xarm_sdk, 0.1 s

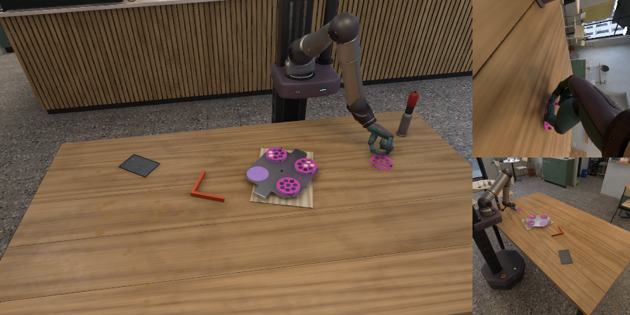R 456 259 13, 61 -16 -77, 25 97 0, 0, tips 18 36 106, 19 55 108, 7 44 67, -10 42 59, -22 41 54. Base. Camera 1454 -401 877, -78 5 -62, 10 99 -4
arm.set_servo_cartesian([455.6, 258.6, 13.0, -179.9, 39.3, 165.4])
arm.set_gripper_position(0)
arm.move_thumb(17.5, 36.0, 105.9)
arm.move_index(18.7, 54.9, 107.8)
arm.move_middle(6.6, 43.6, 66.8)
arm.move_ring(-10.0, 41.6, 59.0)
arm.move_little(-21.8, 40.6, 53.9)
base.move(0.0, 0.0, 0.0)

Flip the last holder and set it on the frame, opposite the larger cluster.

arm.set_servo_cartesian([456.7, 258.6, 28.3, -179.6, 27.8, 165.6])
arm.move_thumb(17.7, 38.8, 104.6)
arm.move_index(19.7, 52.0, 105.8)
arm.move_middle(6.6, 43.7, 66.7)
arm.move_ring(-10.1, 41.8, 58.8)
arm.move_little(-21.0, 40.6, 54.3)
base.move(0.0, 0.1, 0.0)
